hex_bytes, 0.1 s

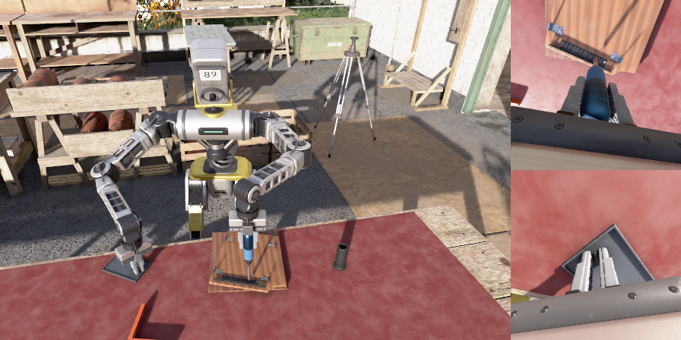R -413 990 903, 0 100 1, -74 0 -68, 12. L -19 811 846, 1 100 1, 100 -1 2, 32. Base. Camera 1005, 0 53 85, 100 0 0

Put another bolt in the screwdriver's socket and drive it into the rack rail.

800800800800800800E4D7EC7E9805800800800CBD800800800
